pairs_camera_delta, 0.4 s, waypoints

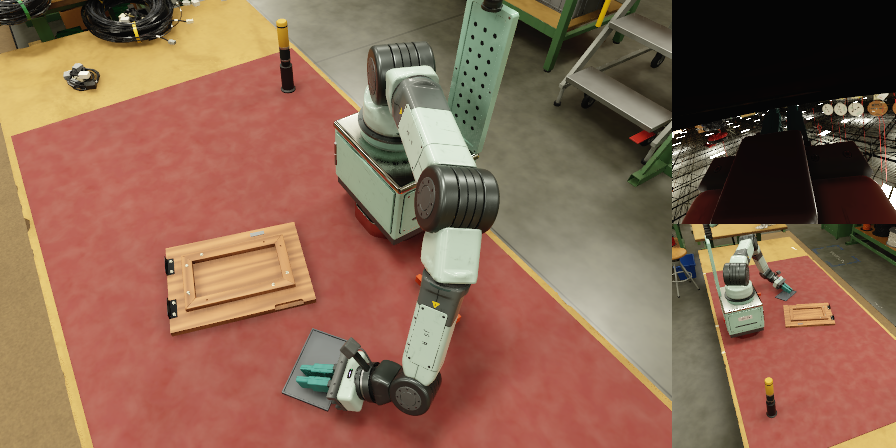R -56 292 949, -85 9 51, -30 72 -62, 13. Camera 1690, -1 -65 -76

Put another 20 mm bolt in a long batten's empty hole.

position x=+0 y=+1 z=+2 grip=-13
